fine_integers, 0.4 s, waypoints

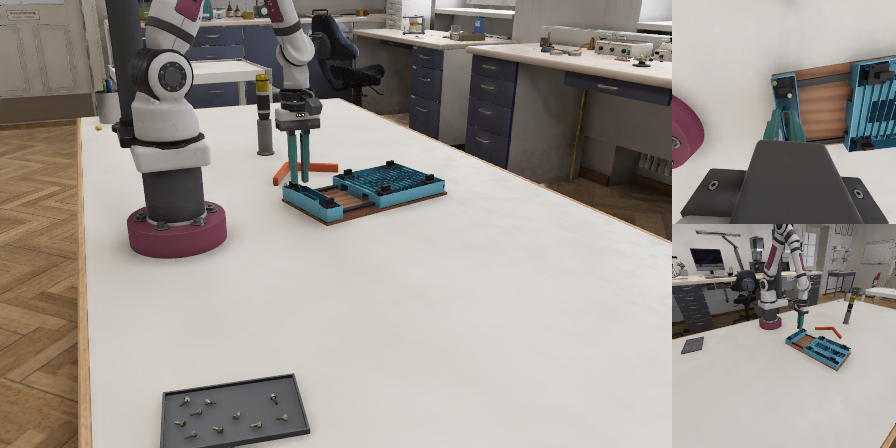R 255 71 825, 0 -3 -100, 100 -2 0, 11. Camera -106 -1009 1186, 35 86 -38, 93 -38 0
25502,7119,82532,22333,21787,-375,1054

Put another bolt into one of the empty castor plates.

23154,1739,82613,27700,13270,-2006,1402
